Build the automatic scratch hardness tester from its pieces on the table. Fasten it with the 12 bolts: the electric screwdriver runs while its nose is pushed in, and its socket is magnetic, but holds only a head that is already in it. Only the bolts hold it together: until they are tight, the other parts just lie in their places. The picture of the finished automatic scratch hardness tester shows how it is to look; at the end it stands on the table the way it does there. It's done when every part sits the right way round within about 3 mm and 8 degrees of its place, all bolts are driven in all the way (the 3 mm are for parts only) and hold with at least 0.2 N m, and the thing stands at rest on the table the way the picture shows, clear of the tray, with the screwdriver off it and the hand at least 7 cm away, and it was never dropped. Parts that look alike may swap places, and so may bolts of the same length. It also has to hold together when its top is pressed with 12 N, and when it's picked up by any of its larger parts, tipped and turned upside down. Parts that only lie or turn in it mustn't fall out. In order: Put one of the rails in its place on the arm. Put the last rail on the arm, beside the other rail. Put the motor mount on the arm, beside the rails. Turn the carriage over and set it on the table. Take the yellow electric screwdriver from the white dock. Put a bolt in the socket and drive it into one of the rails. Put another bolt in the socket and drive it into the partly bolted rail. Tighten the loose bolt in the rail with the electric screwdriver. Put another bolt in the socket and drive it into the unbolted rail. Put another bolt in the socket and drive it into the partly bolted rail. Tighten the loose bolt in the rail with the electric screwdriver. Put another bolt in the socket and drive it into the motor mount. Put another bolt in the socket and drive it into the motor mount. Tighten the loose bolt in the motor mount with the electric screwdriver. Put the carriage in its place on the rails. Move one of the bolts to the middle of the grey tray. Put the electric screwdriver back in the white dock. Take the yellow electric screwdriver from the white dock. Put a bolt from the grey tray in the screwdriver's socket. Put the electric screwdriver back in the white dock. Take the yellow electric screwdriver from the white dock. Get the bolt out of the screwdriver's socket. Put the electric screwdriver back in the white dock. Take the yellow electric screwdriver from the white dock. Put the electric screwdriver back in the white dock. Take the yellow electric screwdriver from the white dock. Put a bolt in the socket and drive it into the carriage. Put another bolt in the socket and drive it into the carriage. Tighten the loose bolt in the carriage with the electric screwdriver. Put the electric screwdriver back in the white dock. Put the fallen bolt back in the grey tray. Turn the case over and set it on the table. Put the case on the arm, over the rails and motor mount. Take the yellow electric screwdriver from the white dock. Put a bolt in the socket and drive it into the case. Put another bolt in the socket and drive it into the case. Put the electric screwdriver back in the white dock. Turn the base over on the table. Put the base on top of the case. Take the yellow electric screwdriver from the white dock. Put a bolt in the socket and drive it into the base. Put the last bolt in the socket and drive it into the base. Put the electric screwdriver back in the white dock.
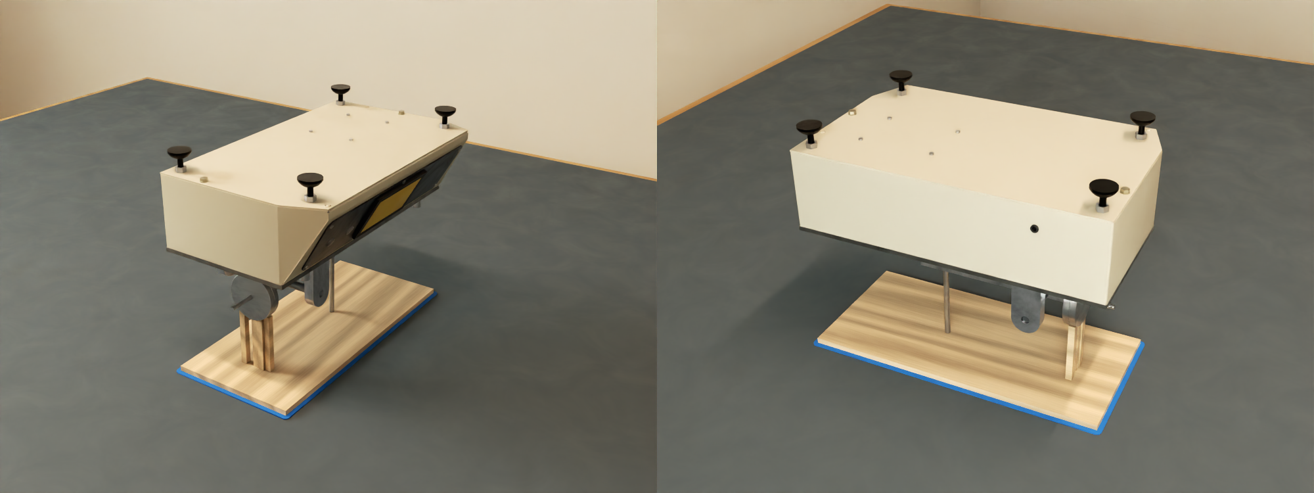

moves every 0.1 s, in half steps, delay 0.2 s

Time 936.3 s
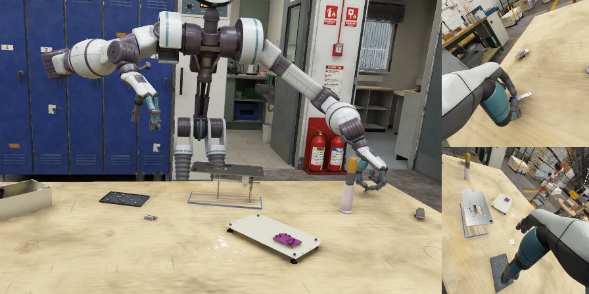C514 R435559583500600500566500425119t521486652i530630654m506630654e328520672 L651620620492599490419500559002t524459634i528429636m509444579e634550757

L403472473500518500500
L403470473500518502500
L403474473500518502500
L403474473502518500500e488520465
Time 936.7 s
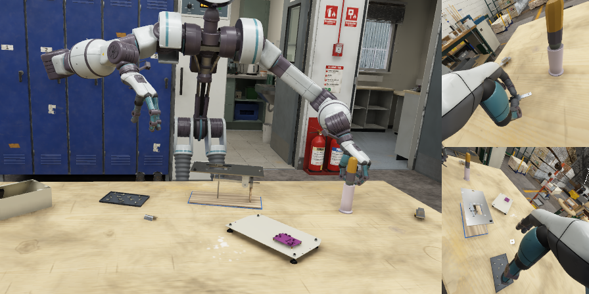C514 R435559583500600500566500425119t521486652i530630654m506630654e328520672 L631614615492599491427500568002t525459634i528429636m509444579e633553753

L403472473502516500500
L405470473500516502500
L403472473500518502500
L404472471500518502500e481522451
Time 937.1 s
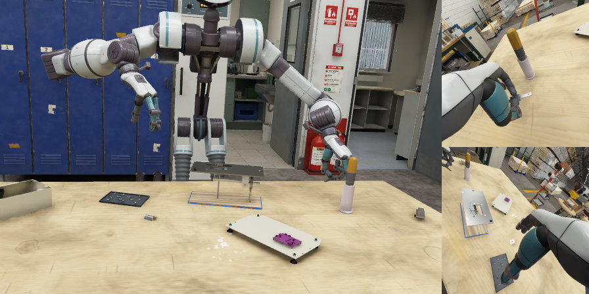C514 R435559583500600500566500425119t521486652i530630654m506630654e328520672 L610608609491599493436500577002t525459634i528429636m509444579e630557745

L402472471500516500500
L401470473500516500500
L401470473500518502500
L402470471502518502500e471520439
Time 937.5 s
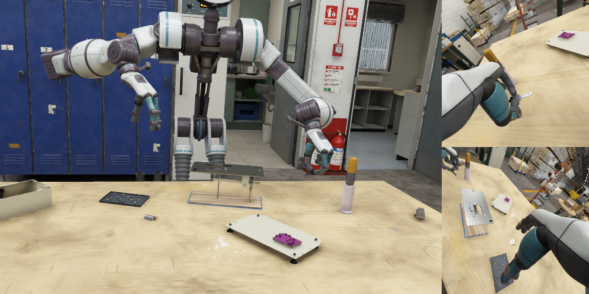C514 R435559583500600500566500425119t521486652i530630654m506630654e328521672 L589602603490599493446500584002t525459634i528429636m509444579e625563736

L401474473502518500500
L402474471500518500500
L402478471500518502500
L404478471500516502500e460516435
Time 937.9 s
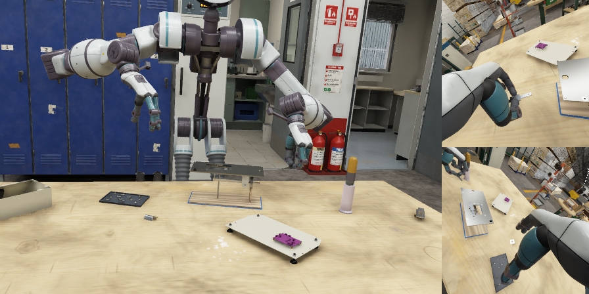C514 R435559583500600500566500425119t521486652i530630654m506630654e328520672 L568596597489599495457500590002t525459634i528429636m509444579e619568723

L404482471500516502500
L402486471500518500500
L398490470500518500500
L398492470500518500500e447510437
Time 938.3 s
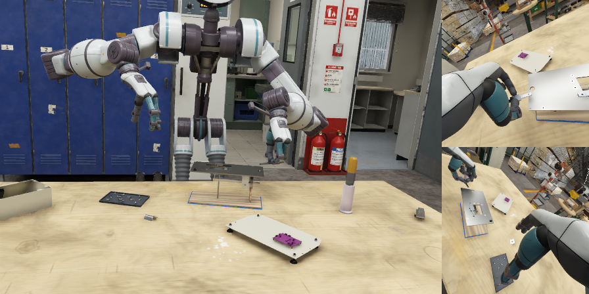C514 R435559583500600500566500425119t521486652i530630654m506630654e328521672 L548592591488599496469500595002t525459634i528429636m509444579e610572709

L399496472500518502500
L403496473500518502500
L401498475500518500500
L405500475498516500500e449502449
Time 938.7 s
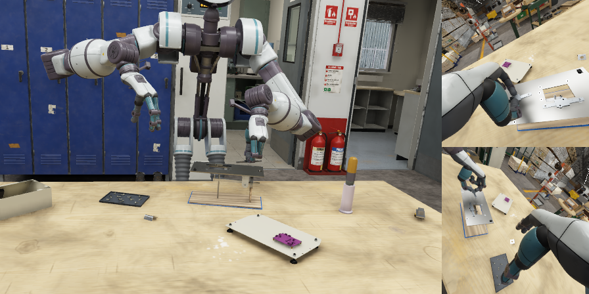C514 R435559583500600500566500425119t521486652i530630654m506630654e328520672 L526590585488599498482499598002t525459634i528429636m509444579e598574696

L416510480498514502500
L438518486500512502500
L463520491
L484516497
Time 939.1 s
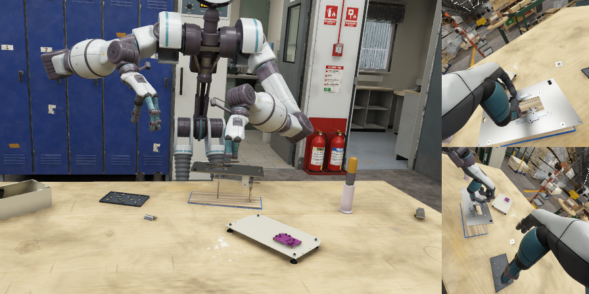C514 R435559583500600500566500425119t521486652i530630654m506630654e328520672 L506591580488599500494500600002t525459634i528429636m509444579e587575685

hold
L500502500
hold
hold
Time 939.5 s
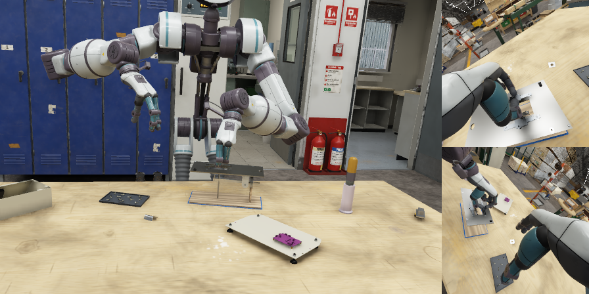C514 R435559583500600500566500425119t521486652i530630654m506630654e328520672 L501594579488599500496499600002t525459634i528429636m509444579e583577684

hold
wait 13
Lt502493496
hold
hold
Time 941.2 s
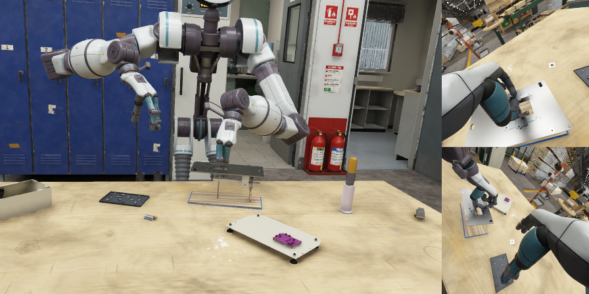C514 R435559583500600500566500425119t521486652i530630654m506630654e328520672 L501594579487599500496500600002t525459634i528429636m509444579e583577684

hold
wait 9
Li500507496
hold
hold
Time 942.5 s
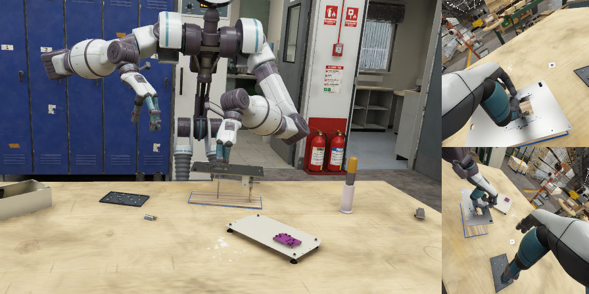C514 R435559583500600500566500425119t521486652i530630654m506630654e328520672 L501594579487599500496500600003t525460633i528429636m509444579e583577684

hold
Lt500492497
hold
hold
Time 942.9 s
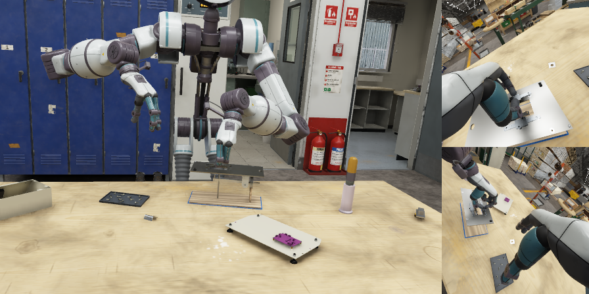C514 R435559583500600500566500425119t521486652i530630654m506630654e328520672 L501594579487599500496500600003t526460633i527429636m509444579e583577684

L500502500
L500506498504498501500
L499512496506496501500
L499514496506496501500
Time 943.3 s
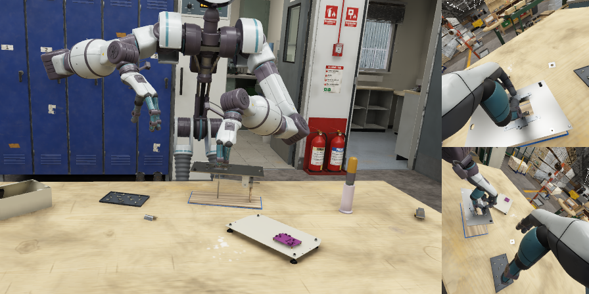C514 R435559583500600500566500425119t521486652i530630654m506630654e328520672 L501594579487599500496499600003t525460634i527429636m509444579e583577684

L501514496
L500510498502498500500
hold
hold
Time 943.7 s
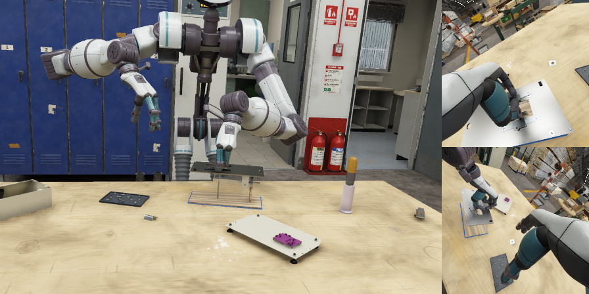C514 R435559583500600500566500425119t521486652i530630654m506630654e328520672 L501597578487599503494496600003t525460634i527429636m509444579e582577684

L500504500
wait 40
L500504500500502500500
hold
L500504500500504500500
L500502500500508500500
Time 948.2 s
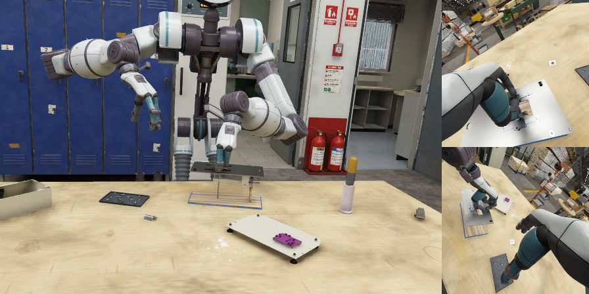C514 R435559583500600500566500425119t521486652i530630654m506630654e328520672 L501597578486599504494495600003t525460633i527429636m509444579e582577684

L500502500500510500500
L500502500500510500500
Li501506497
L502502500500504500500
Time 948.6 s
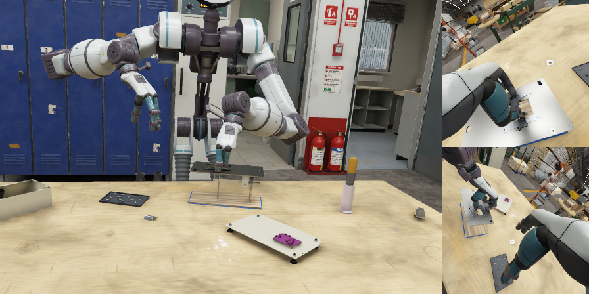C514 R435559583500600500566500425119t521486652i530630654m506630654e328520672 L501597578486599504500495600003t525460634i527429636m509444579e583577684

hold
Lt500493497
Lt500497499i500502499
Lt500501500i500499500
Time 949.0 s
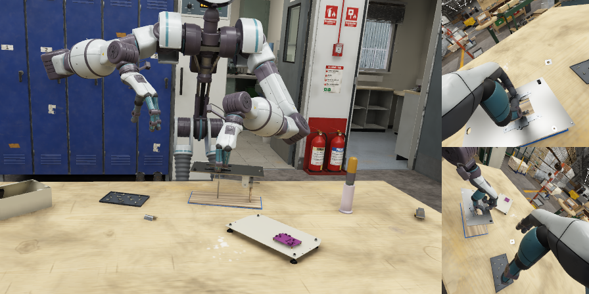C514 R435559583500600500566500425119t521486652i530630654m506630654e328520672 L501597578487599505502495600003t525460634i527429636m509444579e584576684

hold
Lt500502500i500499500
Li500499500
Lt500503500i500497500
Lt500503500i499496500
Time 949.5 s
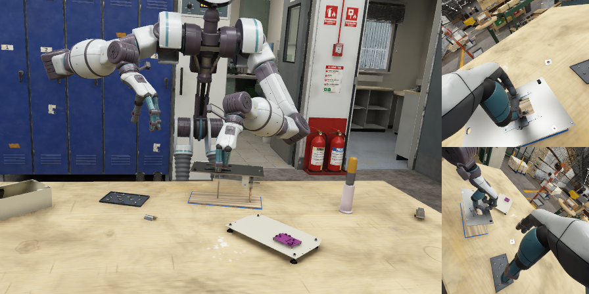C514 R435559583500600500566500425119t521486652i530630654m506630654e328520672 L501597578487599505502495600004t525461633i527428636m509444579e584576684

Lt500501500i499495500m500501503
Lt499499500m500501508
Lm500502509
Lm500501509
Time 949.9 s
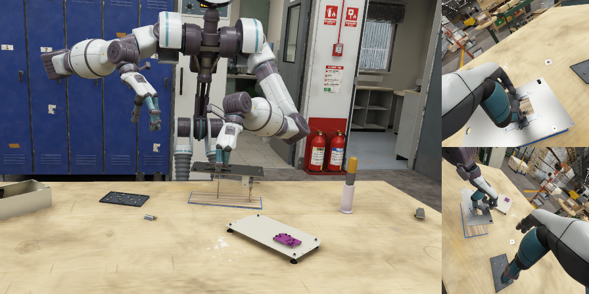C514 R435559583500600500566500425119t521486652i530630654m506630654e328520672 L501597578487599505502495600009t525463633i526423636m509445580e584576684

Lm499500506
Lm499499504
Lm500499503
hold
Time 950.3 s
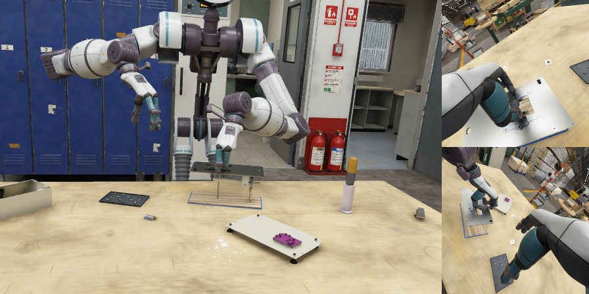C514 R435559583500600500566500425119t521486652i530630654m506630654e328520672 L501597578487599505502495600007t524462633i526422636m509446591e584576684

Lm500500501
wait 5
L500498500
L500492500
L502480500
L506466499
L512456500
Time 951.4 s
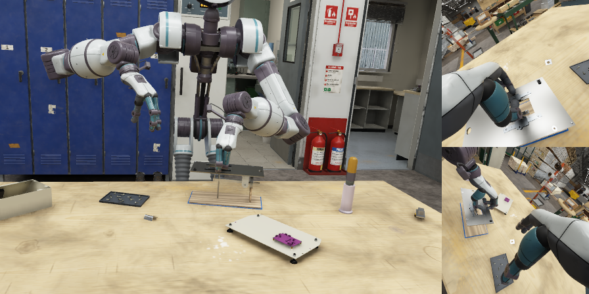C514 R435559583500600500566500425119t521486652i530630654m506630654e328520672 L501596578487599505502496600008t524462633i526422636m508446593e584576683

L516454499e517480485
L518464500
L519474498
L513488498
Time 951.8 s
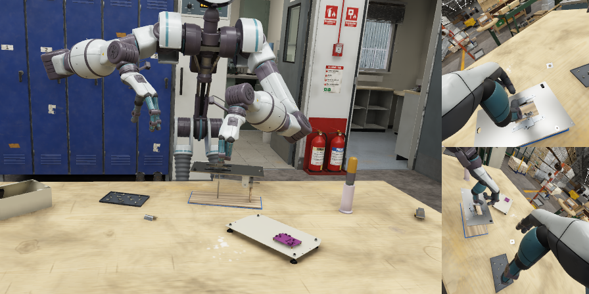C514 R435559583500600500566500425119t521486652i530630654m506630654e328520672 L503588578487599505502496600008t524462633i526422636m508446593e586573681

hold
hold
hold
hold
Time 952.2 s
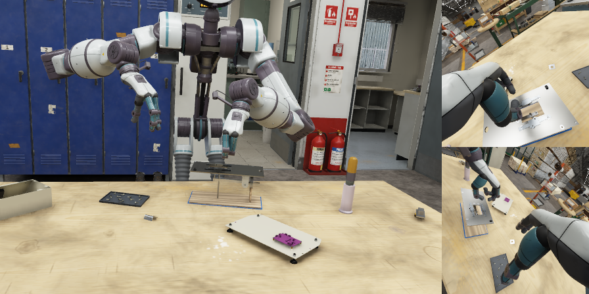C514 R435559583500600500566500425119t521486652i530630654m506630654e328520672 L506585578487599505503496600008t524462633i526422636m508446593e588571680

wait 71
Ri498500500m500490500
Ri496500500m500464492
Ri493500499m501436468
Ri494500499m502440448
Rm503462449
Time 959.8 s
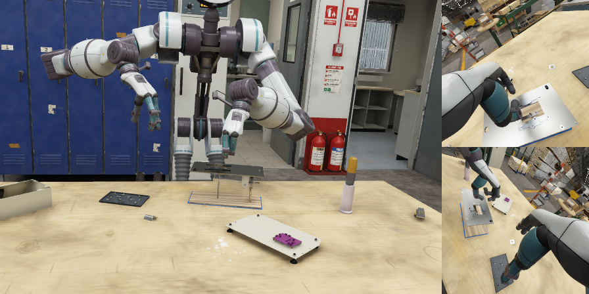C514 R435559583500600500566500425117t521486652i528630653m506617654e328520672 L506585578487599505502495600008t524462633i526422636m508446593e588571680

hold
Ri499500500m501496488
Rm500499496
hold
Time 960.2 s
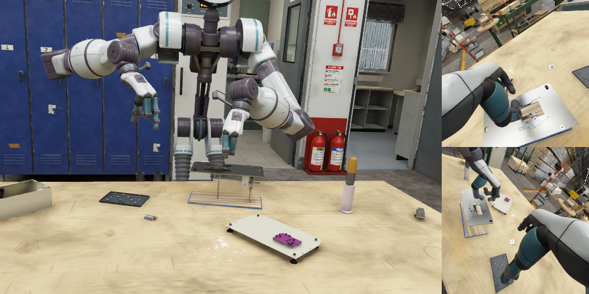C514 R435559583500600500566500425086t521486652i522629653m508556597e328520672 L506585578487599505502495600008t524462633i526422636m508446593e588571680

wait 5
Rt500501500i500492502 L502500500
R502508492t500504501i500489502 L511496506500502500500
R503518482498498502500t500507501i500487501 L526492513500504500500
R508534469495494503500t500510501i500489500 L551486522498506498500
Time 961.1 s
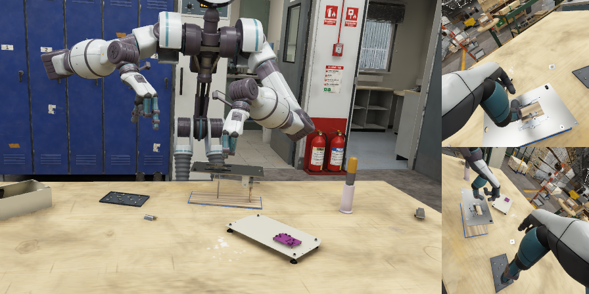C514 R435559583500600500566500425084t522486652i522628653m508555593e328520672 L506585578487599505502495600008t524462633i526422636m508446593e588571680

R515548454495492503500t500511501i500489500 L573478533499508496500
R517562444493490505500t500511500i500489500 L588472539499510496500
R516570438493490507500t500511500i500489495 L591468544499512496500
R515572436491490506500t500511500i501489489 L593468545499512496500
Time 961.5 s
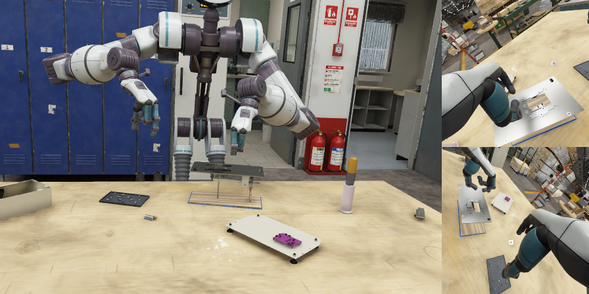C514 R437566577499600498568499427066t522497653i522612654m508555593e332526669 L516582582489599504506497600008t524462633i526422636m508446593e596569686

R515570436491490504500t500509498i502490484 L593470545501512496500e582458559
R513568435491490504500t501510492i503491486 L596470543501512496500
R515568434491490504500t501511485i501497492 L596466541499512496500
R515568434489490504500t502510482i501497496 L594464543498512498500
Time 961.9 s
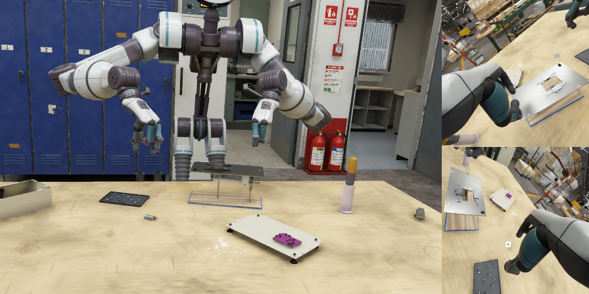C514 R440581563495600493574498433045t522510653i523596644m508555593e341536662 L536575592493600504515498599008t524462633i526422636m508446593e613563697

R515570434489490506500t501507488 L593464545498510498500
R513570433489492506500t501504493 L593468547499510496500
R515572436489490504500t500503498i500499500 L591470546499512496500
R512568437491490504500t499500502i500498500m500500499 L587470543498512498500
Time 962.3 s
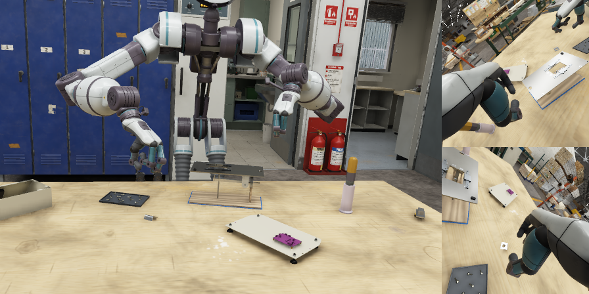C514 R443595549493599486579497439029t524523635i525591635m508555593e351544656 L556568601496600502523499597008t524462633i526422636m508446593e628552712

R512560439491492504500t500504502i501494499m500499496 L584470541498510498500
R510546451491494502500t501508499i502490497 L567476531500508498500
R506534467494496501500t501508497i501492498m500500496 L547486521500504498500
R502518480496498501500t500499498i499504501m500500503 L525492509
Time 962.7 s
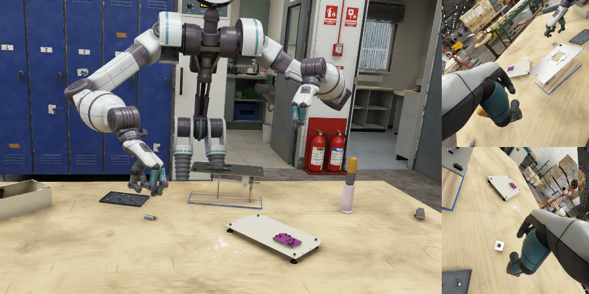C514 R445609535491598480583496444026t523525635i525588635m508555592e362550650 L574561610499600500531500595008t524462633i526422636m508446593e640539729

Ri499508503
Ri499508502
hold
Rt500499500
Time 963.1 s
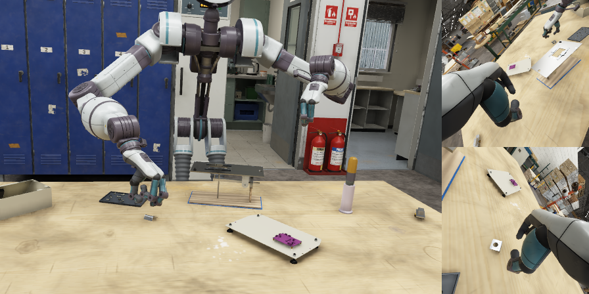C514 R446614530491597477584495446021t524529633i525586634m508554592e366552648 L581559613500600500533500595008t524462633i526422636m508446593e643533734

hold
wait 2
L500500500500502500500
hold
hold
